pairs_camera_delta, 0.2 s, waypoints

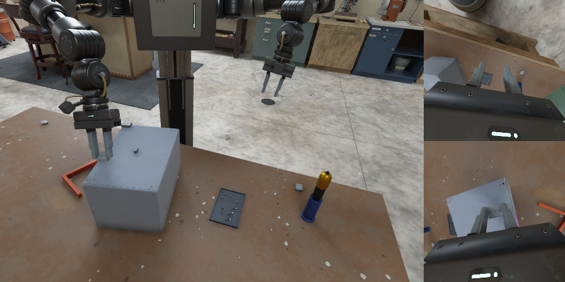R -304 35 680, 7 98 17, -98 4 17, 30. L 228 -195 960, -24 86 44, 93 34 -14, 39. Base. Camera 678, 5 -81 -58

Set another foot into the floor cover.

R: position x=-17 y=+20 z=-13 rotation rx=-3.4 ry=-6.5 rz=+6.2 grip=-6 | L: position x=+0 y=+0 z=+0 rotation rx=+0.1 ry=+0.3 rz=-0.3 | base forward=+0 left=+0 turn_left=+0.0
